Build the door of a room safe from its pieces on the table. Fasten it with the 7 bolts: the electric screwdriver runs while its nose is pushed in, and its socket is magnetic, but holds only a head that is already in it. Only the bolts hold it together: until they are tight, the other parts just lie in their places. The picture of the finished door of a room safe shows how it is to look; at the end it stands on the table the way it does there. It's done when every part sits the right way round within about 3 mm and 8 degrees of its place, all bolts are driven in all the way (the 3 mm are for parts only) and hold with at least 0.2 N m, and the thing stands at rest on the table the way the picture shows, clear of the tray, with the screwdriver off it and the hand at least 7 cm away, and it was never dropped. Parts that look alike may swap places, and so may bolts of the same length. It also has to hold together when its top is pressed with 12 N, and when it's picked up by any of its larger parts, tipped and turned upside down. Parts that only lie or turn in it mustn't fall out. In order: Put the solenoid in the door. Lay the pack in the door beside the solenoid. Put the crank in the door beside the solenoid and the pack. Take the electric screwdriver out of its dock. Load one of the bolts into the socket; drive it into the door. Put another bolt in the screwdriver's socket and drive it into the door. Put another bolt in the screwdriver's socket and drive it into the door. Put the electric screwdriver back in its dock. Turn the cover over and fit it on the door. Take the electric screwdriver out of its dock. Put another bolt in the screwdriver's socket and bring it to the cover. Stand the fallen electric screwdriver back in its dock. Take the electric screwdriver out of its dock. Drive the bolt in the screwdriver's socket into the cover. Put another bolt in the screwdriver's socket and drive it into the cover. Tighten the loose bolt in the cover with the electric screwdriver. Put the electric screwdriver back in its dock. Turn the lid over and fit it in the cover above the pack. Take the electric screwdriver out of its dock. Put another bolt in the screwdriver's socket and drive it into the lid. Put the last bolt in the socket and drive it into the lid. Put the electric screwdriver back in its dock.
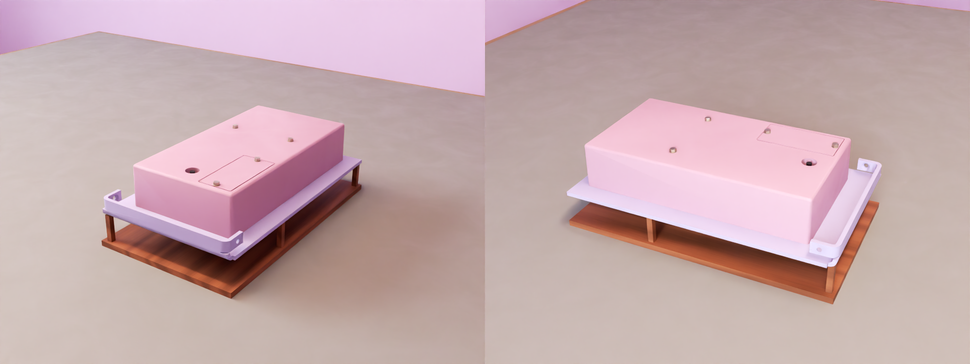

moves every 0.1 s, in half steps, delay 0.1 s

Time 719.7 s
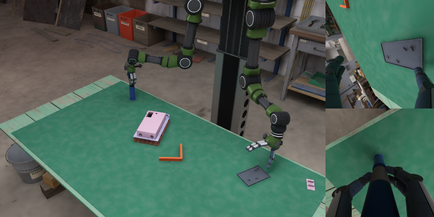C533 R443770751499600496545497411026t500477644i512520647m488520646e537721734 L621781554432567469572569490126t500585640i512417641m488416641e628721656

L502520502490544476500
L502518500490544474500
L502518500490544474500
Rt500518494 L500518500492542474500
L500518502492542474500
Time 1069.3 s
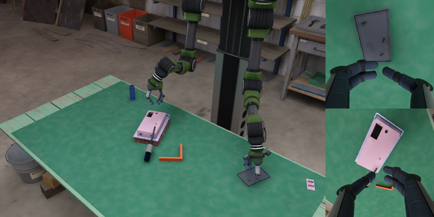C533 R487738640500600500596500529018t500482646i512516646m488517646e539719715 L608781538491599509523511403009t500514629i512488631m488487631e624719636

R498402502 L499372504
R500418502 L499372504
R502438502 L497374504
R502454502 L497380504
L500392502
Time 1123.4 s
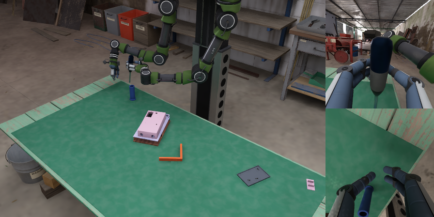C533 R410773777500600500524500597018t500482646i512516646m488517646e497731772 L443733751426495567567499574019t500518644i512483645m488481645e558726694

Li500512496
Lt500485495
L504502501t500490496i500507498m500508498
Lt500513506i500490504m500489505
L502498500i500489505m500488506
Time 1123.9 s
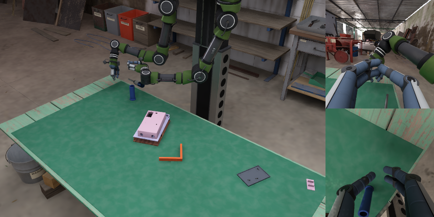C533 R410773777500600500524500597018t500482646i512516646m488517646e497731772 L443733751426495567567499574000t500506640i512492643m488493642e558726694

hold
hold
hold
hold
hold
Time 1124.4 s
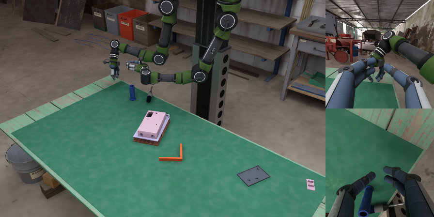C533 R410773777500600500524500597018t500482646i512516646m488517646e497731772 L442732751426495567567499574017t500517645i512483647m488483647e558726694

hold
hold
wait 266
B500497500
B500500500
hold
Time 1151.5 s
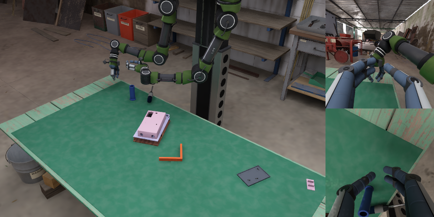C533 R410773777500600500524500597018t500482646i512516646m488517646e496731772 L442732752426495567567499574017t500517645i512483647m488483647e557726694

hold
hold
hold
hold
hold
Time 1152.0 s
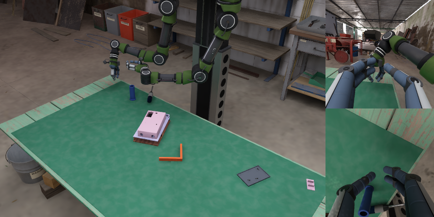C533 R410773777500600500524500597018t500482646i512516646m488517646e497731772 L442732751426495567567499574017t500517645i512483647m488483647e558726694

hold
hold
hold
hold
hold
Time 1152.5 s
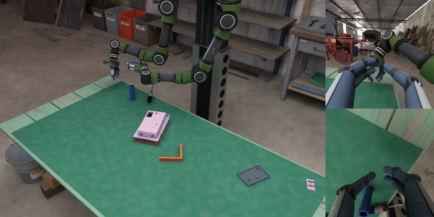C533 R410773777500600500524500597018t500482646i512516646m488517646e497731772 L443732751426495567567499574017t500517645i512483647m488483647e558726694

hold
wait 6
B500496500
B500485500
B500471500
B501458500
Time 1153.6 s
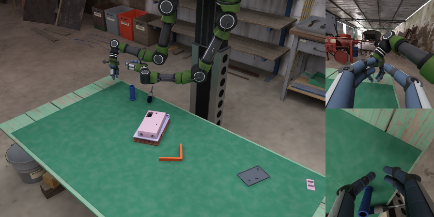C533 R407773780499600500524500597018t500482646i512516646m488517646e493731776 L440732754426494567567499574017t500517645i512483647m488483647e554726698

B501451500
B501450500
B501456500
B501467500
B500481500
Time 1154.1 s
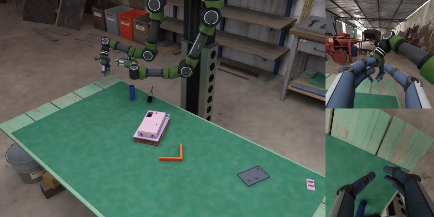C533 R388774797500600499524501597018t500482646i512516646m488517646e476731791 L421733772426496567567499574017t500517645i512483647m488483647e537726713

hold
hold
hold
hold
hold
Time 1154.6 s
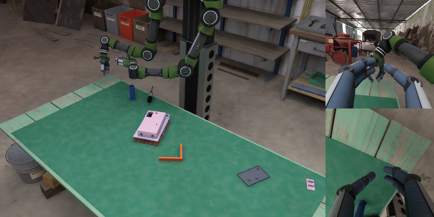C533 R389773797500600500524500597018t500482646i512516646m488517646e475731792 L421732771426495567567499574017t500517645i512483647m488483647e536726714

hold
hold
hold
hold
hold
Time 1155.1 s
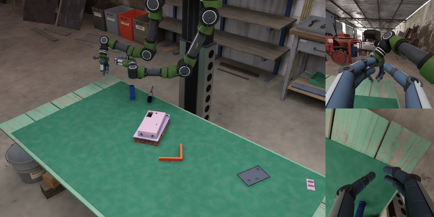C533 R388773797500600500524500597018t500482646i512516646m488517646e475731792 L421732772426495567567499574017t500517645i512483647m488483647e536726714

hold
hold
hold
hold
hold
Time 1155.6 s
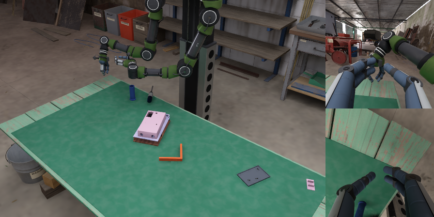C533 R388773798500600500524500597018t500482646i512516646m488517646e475731792 L421732772426495567567499574017t500517645i512483647m488483647e536726714

hold
hold
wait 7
L509498497497500506500t500508500i500493500m500492500
L517500495489500516500t500516500i500484500m500484500
L530500489478500531500t500521500i500479500m500479500
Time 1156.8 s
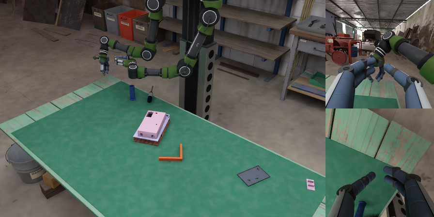C533 R388773797500600500524500597018t500482646i512516646m488517646e475731792 L421732772426495567567501574026t500522645i512480647m488479647e537727714

L544502483467502547500
L553506479459504558500
L557510476456508565500m500497500
L557516476453510569500i500499500
L553518475453514571500
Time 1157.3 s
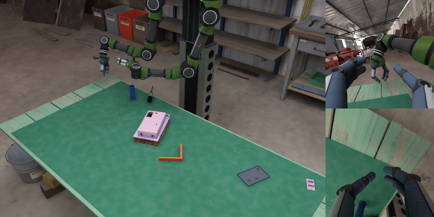C533 R388773797500600500524500597018t500482646i512516646m488517646e475731792 L430734768432485572560544566062t500540645i512461647m488461647e544729713

L551522477453516569500
L551524479453520569500
L551528479454522567500
L551530479454524567500
L549534478454526567500
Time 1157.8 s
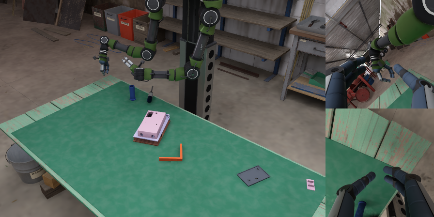C533 R388773797500600500524500597018t500482646i512516646m488517646e475731792 L439738764448482583539582543062t500540645i512461647m488461647e548730711

L547534478452528567500
L546534480452530565500
L544534481452532563500
L542534481452534563500
L540534483453536561500
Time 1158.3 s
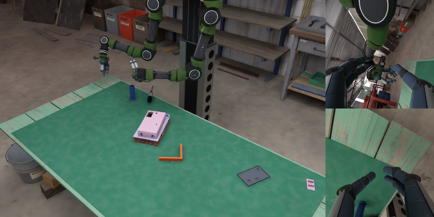C533 R388773797500600500524500597018t500482646i512516646m488517646e475731792 L448745760472492596503600509062t500540645i512461647m488461647e550731710

L540536483451538558500
L539536485451540558500
L537536484449542556500
L537536486450544554500
L537538488448544554500
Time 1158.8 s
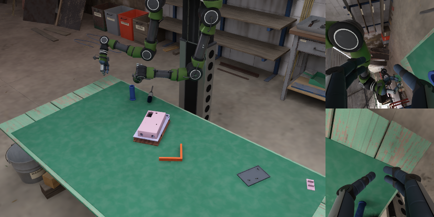C533 R388773797500600500524500597018t500482646i512516646m488517646e475731792 L456753757496518598462591482062t500540645i512461647m488461647e551731711

L536538490448544552500
L536538490447546549500
L536538490447546547500
L537538488445548547500
L537542488445548545500
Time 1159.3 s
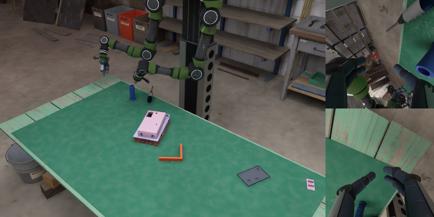C533 R388773797500600500524500597018t500482646i512516646m488517646e475731792 L464763754514556581425559471062t500540645i512461647m488461647e556731712

L534542490444548543500
L534544492444548541500
L534544494442548540500
L534544494440548538500
L535546496441548536500
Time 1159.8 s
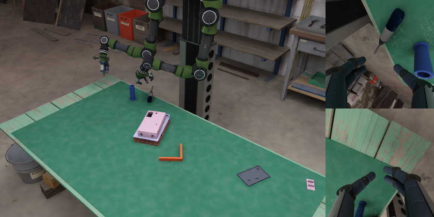C533 R388773797500600500524500597018t500482646i512516646m488517646e475731792 L470772752515586548405526484062t500540645i512461647m488461647e563732713

L533546496439546534500
L531544495442544530500
L527538495448538527500
L521530496458532521500
L517524497469524515500
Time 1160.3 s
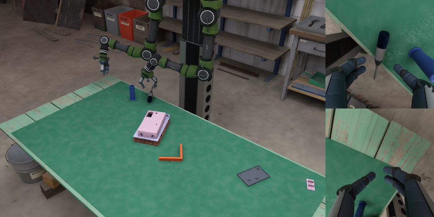C533 R388773797500600500524500597018t500482646i512516646m488517646e475731792 L475781750505599510400504506062t500540645i512461647m488461647e570733711

L512516500478516510500
L508510499
hold
hold
hold
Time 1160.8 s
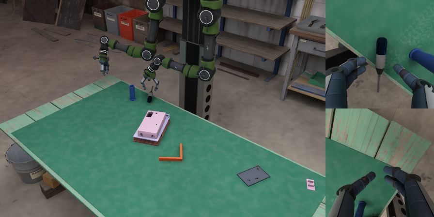C533 R388773797500600500524500597018t500482646i512516646m488517646e475731792 L476783749501600500401501513062t500540645i512461647m488461647e572733711

hold
L502498500
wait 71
L502502500
L502516502
L499530504500498500500
L499546504
L499556504500496502500
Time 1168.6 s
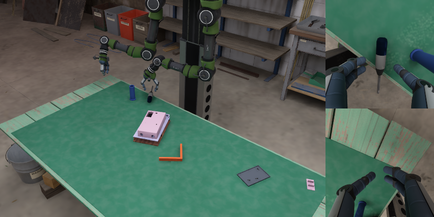C533 R388773797500600500524500597018t500482646i512516646m488517646e475731792 L476786750501600500401501513062t500540645i512461647m488461647e571733711

L499560504
L500558502
L500550502502498500500
L502540500
L502530500
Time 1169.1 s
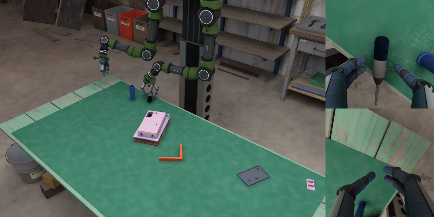C533 R388773797500600500524500597018t500482646i512516646m488517646e475731792 L476798750501600500401501511062t500540645i512461647m488461647e570733711

L502522500
hold
L502506500
hold
Lt500495500i500505500m500505500
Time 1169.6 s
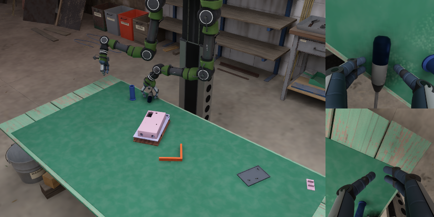C533 R388773797500600500524500597018t500482646i512516646m488517646e475731792 L476800750501600500401500511062t500540645i512461647m488461647e570733711

Lt500488500i500512500m500512500
Lt500488500i500512500m500512500
Lt500488500i500512500m500512500
Lt500488500i500513500m500513500
Lt500497499i500503499m500503499
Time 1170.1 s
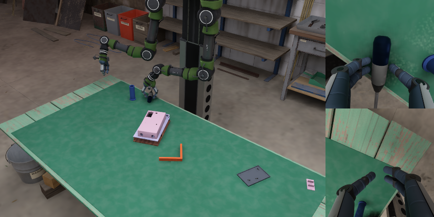C533 R388773797500600500524500597018t500482646i512516646m488517646e475731792 L476801750501600500401500511034t500526645i512475647m488475647e570733711

Lt500491496i500507497m500507497
Lt500482493i500513495m500513495
Lt500478491i500516494m500516494
Lm500516495
Li500517494m500518494
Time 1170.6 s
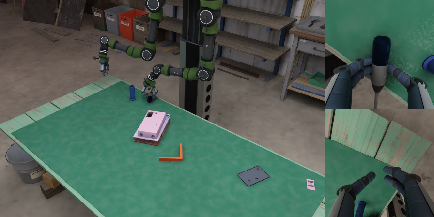C533 R388773797500600500524500597018t500482646i512516646m488517646e475731792 L476801750501600500401501511030t500523644i512476646m488476646e570733711

Lt500480493
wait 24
Lt500481493
hold
hold
hold
hold
hold
hold
hold
hold
hold
hold
hold
hold
hold
hold
Li500518494
hold
hold
hold
hold
hold
hold
hold
hold
hold
hold
hold
hold
hold
Lm500519493
hold
hold
Lt500481494
hold
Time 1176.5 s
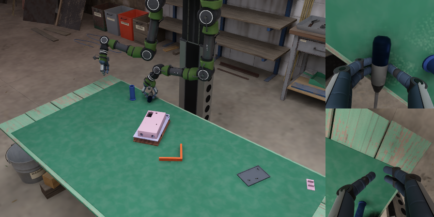C533 R388773797500600500524500597018t500482646i512516646m488517646e475731792 L476801750501600500401500511030t500523644i512477646m488477646e570733711

hold
Lt500480493i500517495m500518494
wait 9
Lt500486496i500511497m500512497
Lt500497499i500503499m500503499
Lt500501500i500499500m500499500
